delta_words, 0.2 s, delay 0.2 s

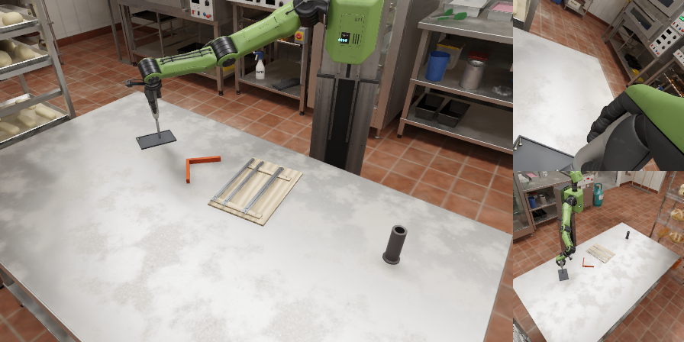R -408 698 1382, 3 100 5, -28 -4 96, 22, tips 16 21 124, 24 57 125, 6 58 125, -11 43 57. Base. Camera 845, 0 59 81, 100 0 0

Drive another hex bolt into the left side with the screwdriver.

R right 4 up 1 away 1 cw 3 close 14t501520496i498491497m500492496r500500499
